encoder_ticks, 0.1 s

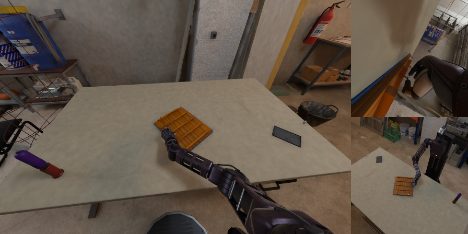R joints 31 16 -63 79 -39 -41 5, 597 -21 35, 83 -44 -34, 47 88 0, 5, tips 15 27 90, 15 52 92, 6 37 62, -8 34 55, -18 33 50. Torso joints 669. Base. Head -5 45. Camera 132 -9 632, 70 -6 -71, -9 -100 0
2405,2228,1336,2942,1601,1576,2108,5,15,27,90,15,52,92,6,37,62,-8,34,55,-18,33,50,669,0,0,2048,1989,2566

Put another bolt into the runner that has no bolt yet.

2406,2232,1335,2952,1610,1570,2100,5,15,27,90,15,52,92,6,37,63,-8,34,55,-18,33,50,669,0,0,2048,1988,2565
